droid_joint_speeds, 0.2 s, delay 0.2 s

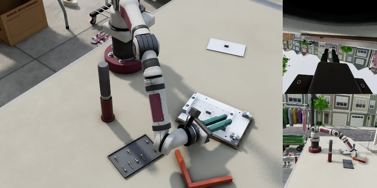R joints 36 86 51 34 115 3, 497 -76 55, 34 93 -16, -94 34 1, 12. Camera 716 -785 821, -45 57 -69, 77 63 1

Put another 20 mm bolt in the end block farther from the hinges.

[0.11, 0.02, -0.80, -1.05, 0.60, -0.43, 0.85]
